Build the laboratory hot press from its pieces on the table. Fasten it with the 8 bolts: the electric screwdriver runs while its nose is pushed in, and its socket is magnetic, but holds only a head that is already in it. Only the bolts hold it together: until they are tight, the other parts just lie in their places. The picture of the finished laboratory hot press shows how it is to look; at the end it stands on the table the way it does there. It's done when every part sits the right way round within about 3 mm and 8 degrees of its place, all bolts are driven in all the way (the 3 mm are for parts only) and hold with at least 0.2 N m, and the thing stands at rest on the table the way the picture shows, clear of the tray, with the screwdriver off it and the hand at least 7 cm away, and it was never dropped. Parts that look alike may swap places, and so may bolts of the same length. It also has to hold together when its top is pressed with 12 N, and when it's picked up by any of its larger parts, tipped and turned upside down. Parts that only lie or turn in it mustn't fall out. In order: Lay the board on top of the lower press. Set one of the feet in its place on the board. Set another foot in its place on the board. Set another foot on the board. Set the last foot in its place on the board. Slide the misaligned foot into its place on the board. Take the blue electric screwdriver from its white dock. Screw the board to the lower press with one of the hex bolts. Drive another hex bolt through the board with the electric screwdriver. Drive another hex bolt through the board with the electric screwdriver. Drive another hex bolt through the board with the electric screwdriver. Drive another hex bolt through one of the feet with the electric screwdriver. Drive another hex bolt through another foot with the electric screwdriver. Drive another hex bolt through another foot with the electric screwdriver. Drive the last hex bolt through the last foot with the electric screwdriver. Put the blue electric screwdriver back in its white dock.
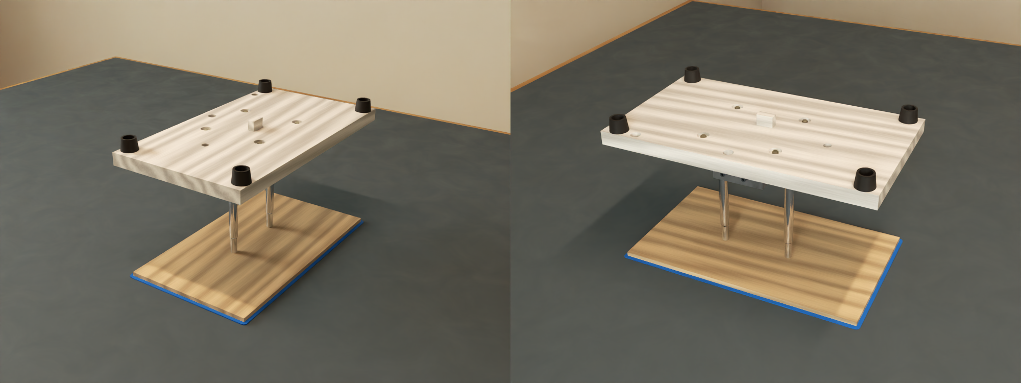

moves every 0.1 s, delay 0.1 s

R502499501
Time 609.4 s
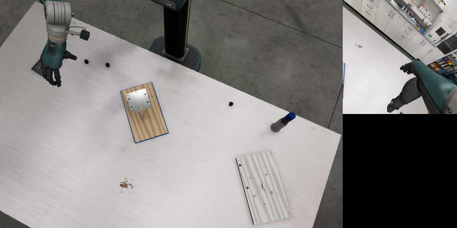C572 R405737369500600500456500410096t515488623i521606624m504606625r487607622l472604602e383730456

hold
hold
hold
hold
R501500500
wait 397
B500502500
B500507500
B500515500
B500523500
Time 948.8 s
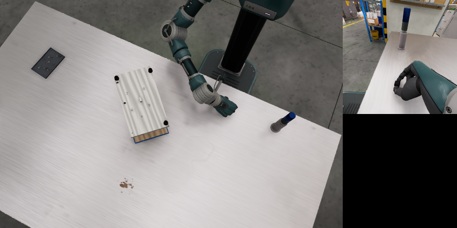C572 R573821367535585539575500434006t516531624i516560625m506545562r490543556l479541551e505779438

R501502501502500498500
Rt500509498
R501500500i501491497
hold
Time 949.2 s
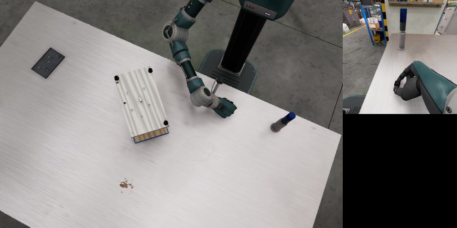C572 R573821367538583542575500433006t516531624i515560626m506545562r490543556l479541551e506780438

Rt501508498
hold
hold
hold
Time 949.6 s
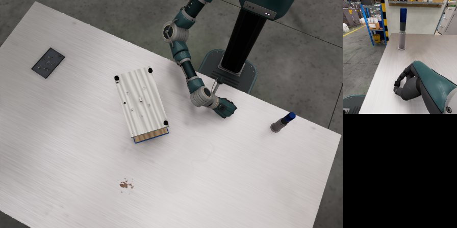C572 R573821367537583542575500433006t515531624i516560625m506545562r490543556l479541551e506780437

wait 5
Rt500509497
hold
hold
hold
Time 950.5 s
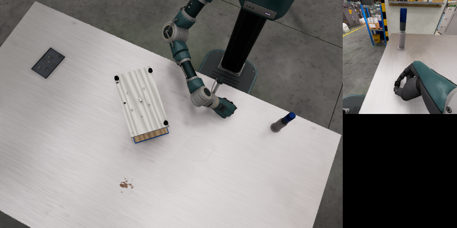C572 R573821367537583542575500433006t515531624i516560625m506545562r490543556l479541551e506780437

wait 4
R501501501
R501503501
R501504501
R501503500t501508498i501492498
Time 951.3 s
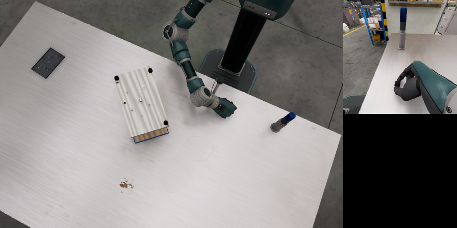C572 R573822367537583542575500433006t515531624i516560625m506545562r490543556l479541551e506780438

Rt501504499i501496499
Rt500499500i500501500
hold
Rt500498500i500501500
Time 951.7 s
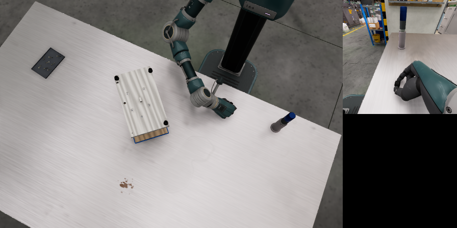C572 R573823367537583542575500433008t515530624i516562626m506545562r490543556l479541551e506780438

Rt500497500i500502500
Rt500496500i500503500
Rt499494500i499506499m500500502r500499502l500499503
Rt500496500m500499507r500498506
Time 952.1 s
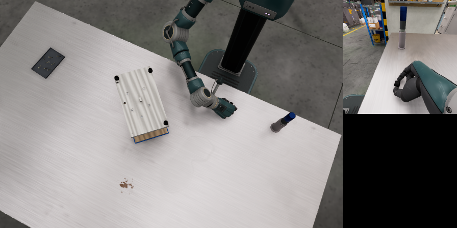C572 R573823367537583542575500433013t515527624i516565626m506545563r490543556l479541552e506780438

Rm500499505r500498504l501497504
Rt500498500i500501500m500499507r500498507l500499505
Rm500500505l500499504
Rt500499500m500500505r500499505
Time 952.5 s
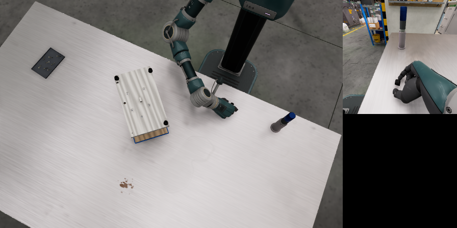C572 R573823367537583542575500433017t515524624i515568625m506543570r490540564l479539557e506780438

Rm500500503l500500502
Rt500500501m500500502
hold
Rm500500501
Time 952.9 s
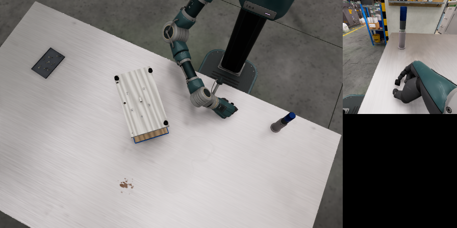C572 R573822367537583542575500433017t515524624i515568625m506543573r490540566l479539559e506780438

hold
hold
R502501501
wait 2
Rt500500499
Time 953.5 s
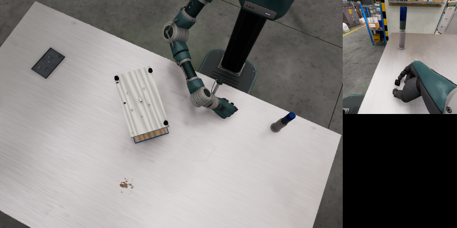C572 R573823367537583542575500433017t515524624i515568625m506543574r490540566l479539559e506780437

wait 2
Rt499500500
Rt499499500i500501500
Rt500501500i500499500
Rt500505499i500495499m500500499r500501499l500500499
Rt500508499i501492499m500500497r500500497l501500497
hold
Rt500506499i501495499m500500497r500500497
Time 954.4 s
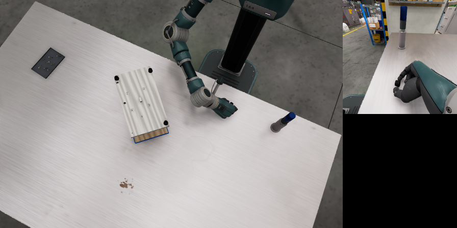C572 R573823367537583542575500433008t516530623i516562624m507543571r490540564l479539557e507780438

Rt499495501i499506501m500500502r500500502l500500502
Ri498507501
Rt499493502i498508502
Rt499494502i499502501m500500502l500500501
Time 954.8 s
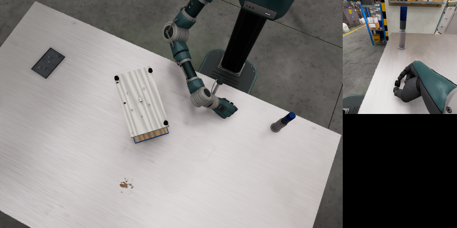C572 R573823367537583542575500433013t515527624i515568625m507543573r491540565l479539559e507780438

Ri500501500l500500501
hold
hold
Rt499498500
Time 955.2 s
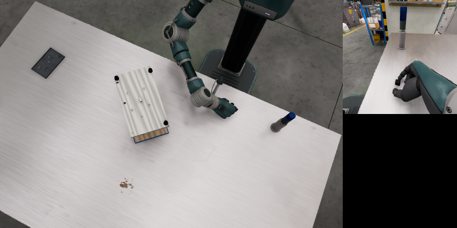C572 R573822367537583542575500433016t516525625i515568625m507543574r490540566l479539560e506780437

hold
Ri500499500
hold
Rt498498499
Rt498499499
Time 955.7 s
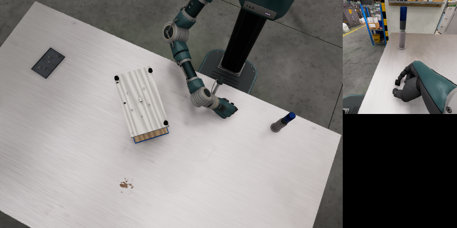C572 R573823367537583542575500433016t516525625i515568625m507543574r490540566l479539560e506780438

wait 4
Rt498500500
hold
Rt498500501
hold
Rt498501501
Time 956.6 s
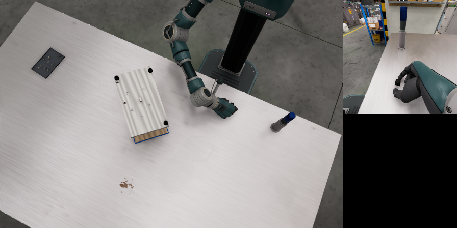C572 R573823367537583542575500433015t515525625i515568625m507543574r490540566l479539560e506780438

hold
hold
Rt498499500i500501500
R502500501497500503500t498497499i500503500
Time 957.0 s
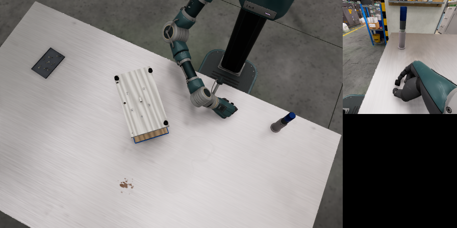C572 R573822367537583542575500433015t515526625i515568625m507543574r490540566l479539560e506780438

R502499502493499506500
R503498503488499509500t497496499
R504497503485499512500
R506498503481499515500
